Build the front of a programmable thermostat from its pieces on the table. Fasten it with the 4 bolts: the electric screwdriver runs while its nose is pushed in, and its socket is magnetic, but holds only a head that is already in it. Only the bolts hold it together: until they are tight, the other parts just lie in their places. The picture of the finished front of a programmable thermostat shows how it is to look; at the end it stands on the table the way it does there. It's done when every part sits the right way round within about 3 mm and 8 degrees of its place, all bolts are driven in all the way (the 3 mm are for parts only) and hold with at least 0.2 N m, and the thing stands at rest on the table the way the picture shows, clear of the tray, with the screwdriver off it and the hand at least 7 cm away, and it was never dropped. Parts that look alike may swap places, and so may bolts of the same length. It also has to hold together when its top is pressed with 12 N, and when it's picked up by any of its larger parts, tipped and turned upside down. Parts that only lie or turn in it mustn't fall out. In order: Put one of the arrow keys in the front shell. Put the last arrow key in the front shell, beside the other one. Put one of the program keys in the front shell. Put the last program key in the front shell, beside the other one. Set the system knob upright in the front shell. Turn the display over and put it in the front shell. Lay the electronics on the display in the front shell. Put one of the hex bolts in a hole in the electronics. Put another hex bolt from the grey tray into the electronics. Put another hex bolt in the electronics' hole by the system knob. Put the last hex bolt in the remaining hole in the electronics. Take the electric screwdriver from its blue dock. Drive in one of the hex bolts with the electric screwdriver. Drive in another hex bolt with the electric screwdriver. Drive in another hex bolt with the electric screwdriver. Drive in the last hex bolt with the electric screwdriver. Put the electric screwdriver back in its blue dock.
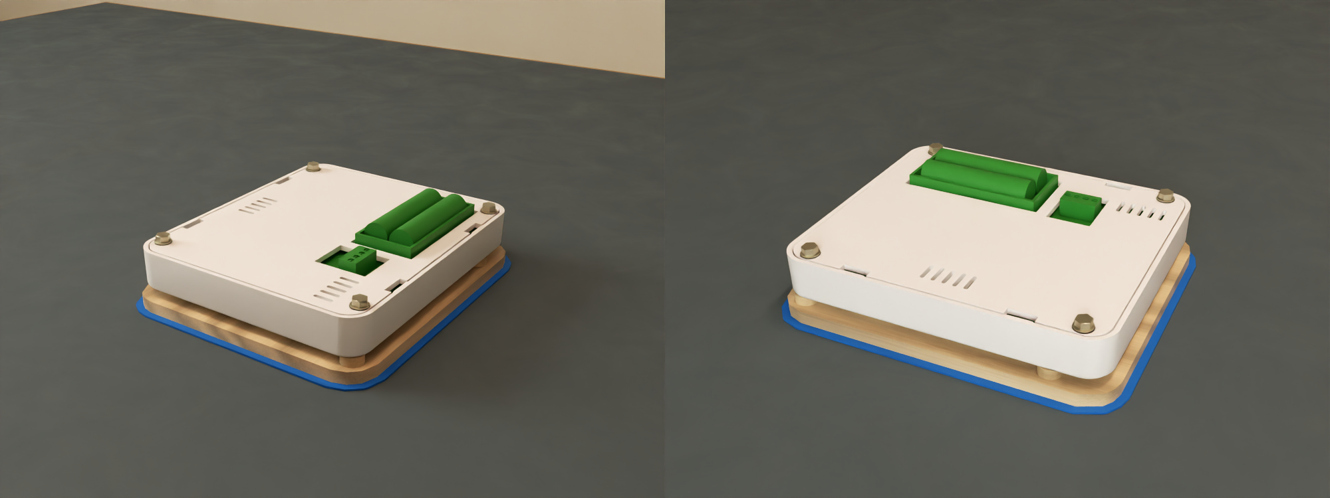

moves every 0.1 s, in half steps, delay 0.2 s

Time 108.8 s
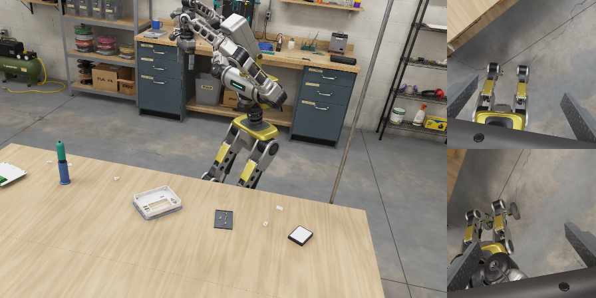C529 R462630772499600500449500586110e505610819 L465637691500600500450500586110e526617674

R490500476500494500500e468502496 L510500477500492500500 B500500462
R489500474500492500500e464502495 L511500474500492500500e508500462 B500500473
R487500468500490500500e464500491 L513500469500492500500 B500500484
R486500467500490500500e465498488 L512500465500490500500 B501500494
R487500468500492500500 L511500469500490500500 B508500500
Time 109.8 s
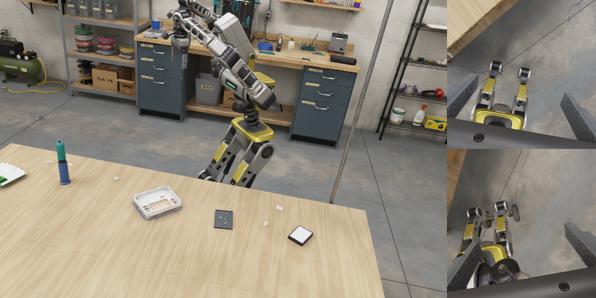C529 R450630765500600499450500586110e492609816 L453637684500600500450500586110e513615657

B563500501
B566500501
B567500501
B566500501
B563500501
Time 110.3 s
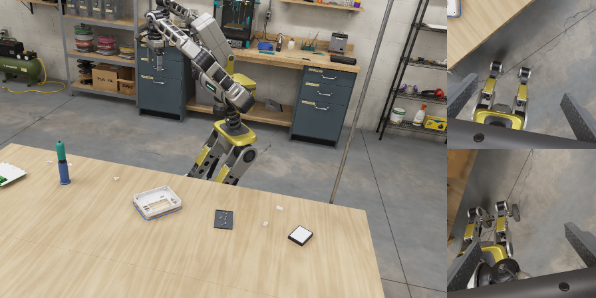C529 R423630749500600500450500586110e462610799 L426638668500600500450500586110e484616640

B557500500
L501498502 B549500500
B540500500
B530500501
R503500501 B519500501
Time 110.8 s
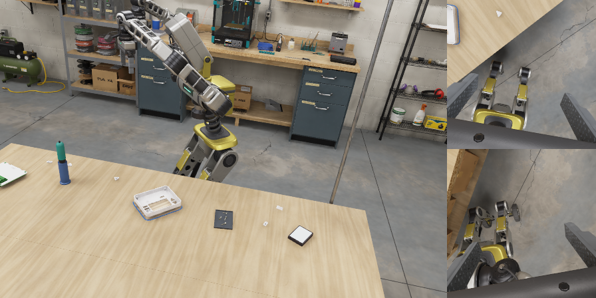C529 R397630733500600500449500586110e437610784 L400638653500600500449500586110e459616625

hold
R502500499 L506498500501498502500 B500500506
R499498492500496500500 L508498493501496502500 B499500516
R494498479500492500500 L511500478500494500500 B500500528
R489500468500492500500 L511502469500492500500 B500500538
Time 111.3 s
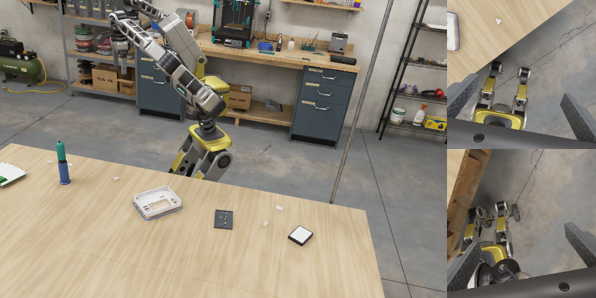C529 R394630729500600499447500585110e431609780 L399637649499600500446500584110e457616621

R491502467500492500500 L516502470500490500500 B500500548
R494500470500490500500 L520498475500490500500 B501500556
R494500470500490500500 L518500475500492500500 B501500564
R495500472500492500500 L517500478500494500500 B500500570
R501500476498494501500 L518500482500494500500 B500500575
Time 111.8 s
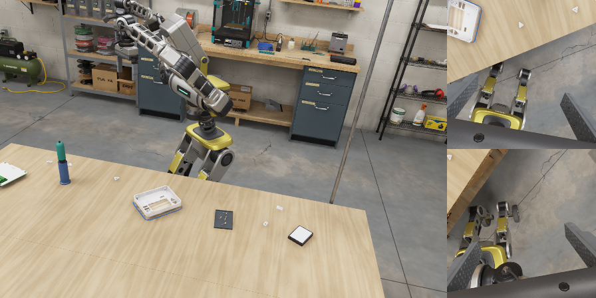C529 R388630702500600500426500567110e414606762 L414637627499600500426500568110e477615610

R503500481498494501500 L517498489500494500500 B500500579
R500500485 L511500491 B500500581
R500500489500498500500 L508500493502496499500 B500500581
R502500495 B500500580
R500500500 B500500577
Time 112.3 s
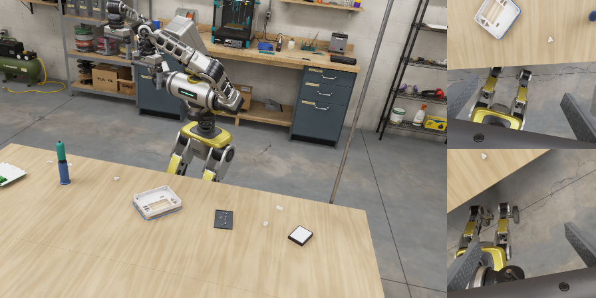C529 R391630668500600500408500539110e398605734 L442637606499600500408499539110e506615608

R498500505 L495500504499502498500 B500500573
R496500510500502500500 L489500505499504498500 B500500567
R493500516500504500500 L485500506500504500500 B500500560
R490500519500506500500 L481500506500506500500 B500500552
R489500522500508500500 L477500507500508500500 B500500543
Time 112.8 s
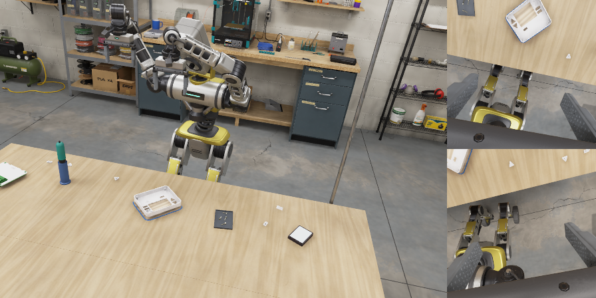C529 R401630646500600500401500515110e391606711 L465637597500600500401500516110e526616616

R486500525500508500500 L471500508500508500500e474496511 B500500532
R483500526500508500500 L468500506498508501500 B500500521
R482500529500510500500 L466500507498508501500 B500500510
R482500529500510500500 L467500509500510500500
R485500526500508500500 L473500507500508500500
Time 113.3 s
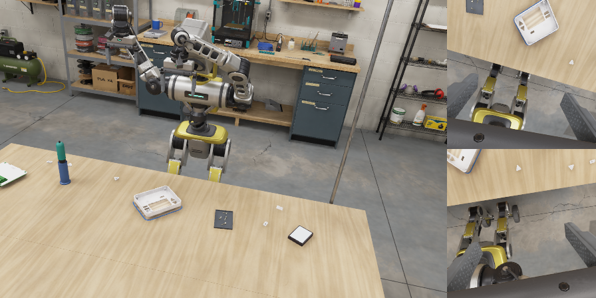C529 R403630643500600500401500512110e387608706 L468637597499600500401499512110e527615622

R490500517500506500500 L482500503500506500500
R497500508 L492500501
hold
L498500501
hold
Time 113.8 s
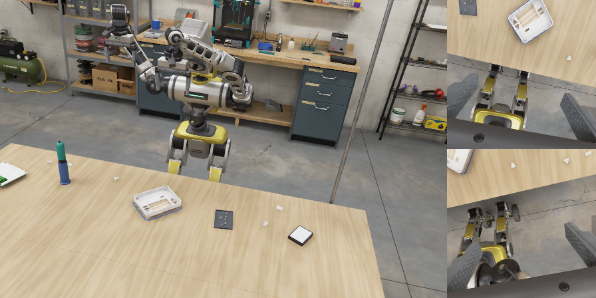C529 R400630647500600500401500517110e386610709 L464637598499600500401499517110e523616622

hold
R500500500
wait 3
R502500499
R505502496498502496500
R510504492495502493500
R514506486493504492500
R522506480491506489500
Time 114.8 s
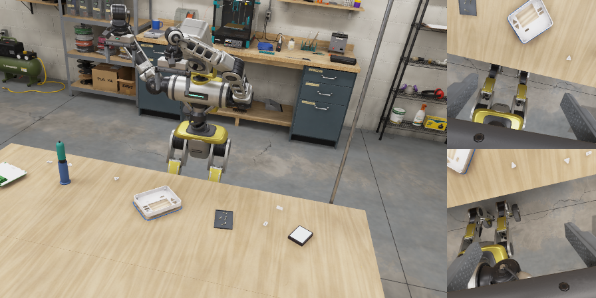C529 R401630646502600499402502518110e386610709 L463637598499600500401499517110e523616623

R530508477489510483500e500502504
R536508472487512477500
R542506470487514473500
R549504465485516469500e495506504
R554500463486520465500
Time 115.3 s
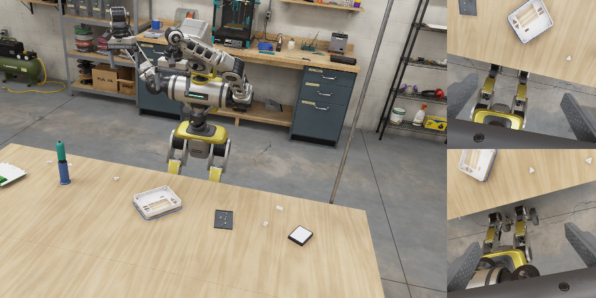C529 R410632640519597487406521526110e385611709 L463637598499600500401499517110e523616623

R560494461485522458500e495506509
R561486458488526453500
R563480457490530448500
R563472457492532443500e490512508
R560462456494536438500
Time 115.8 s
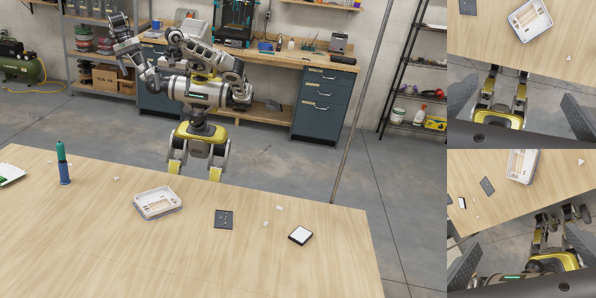C529 R425630629549582469429558540110e383613711 L463637598499600500401499517110e523616623

R553452455498538432500
R541446453502540426500e489514509
R527442450509542421500
R515438451515544419500
R497440450517546415500
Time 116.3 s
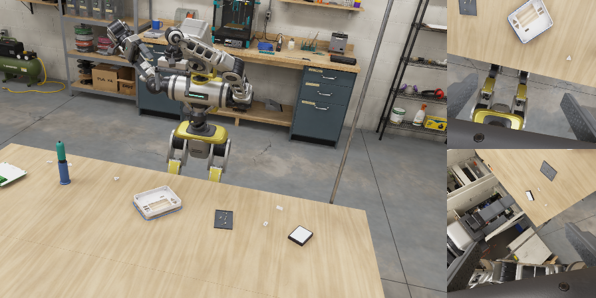C529 R437619618572547449485583554110e380616713 L463637598499600500401499517110e523616622

R479446448520546412500
R460456449524546410500
R443468450528546409500
R428480449530548408500
R413492451532548407500
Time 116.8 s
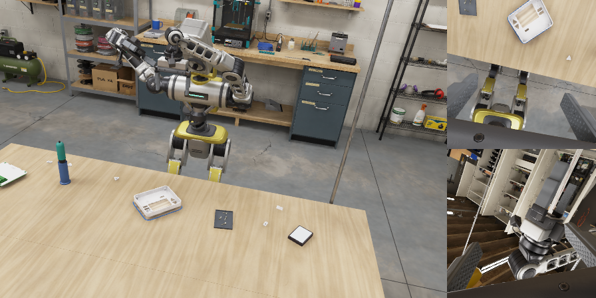C529 R431605603561499421573541555110e377621714 L463637598499600500401499517110e523616622

R401506454530550408500
R395522458530552410500e496504495
R392544468534554413500e496502495
R386568479536556412500
R360598485539562400500e493504488
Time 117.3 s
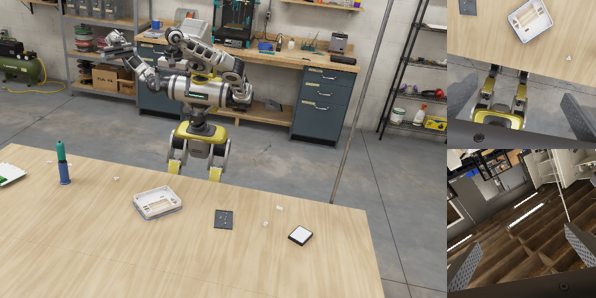C529 R408607592518492402591463519110e376622714 L463637598499600500401499517110e523616622

R321628489541574382500
R300652501537586373500
R311666525531592375500e485506467
R339668550527596385500
R371660571525596397500e491506471
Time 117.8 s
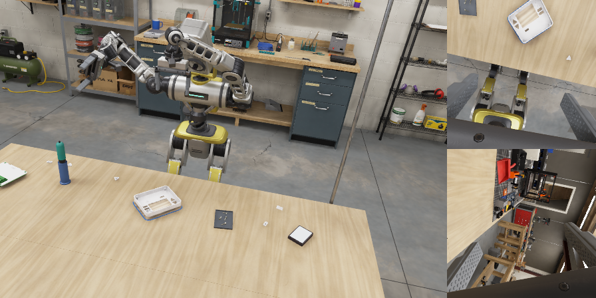C529 R365639591466538414505409458110e372624709 L463637598499600500401499517110e523616622

R402648583524594410500
R426630590522592422500e492506475
R450614589522588433500
R467594584522580442500
R480578579521574451500e492508481
